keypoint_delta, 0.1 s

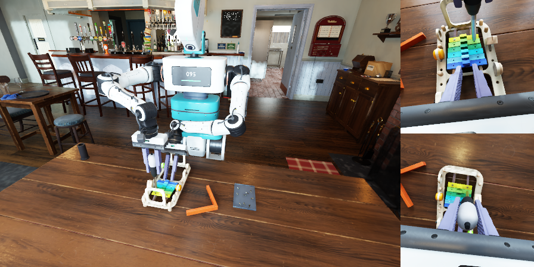R -191 494 648, 0 100 1, -98 0 21, 34. L -147 600 725, -13 77 -63, -98 0 20, 25. Base. Camera 644, 0 45 89, 100 -1 0

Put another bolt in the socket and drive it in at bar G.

R500502500491499502510499498 L500501500496501500505501499
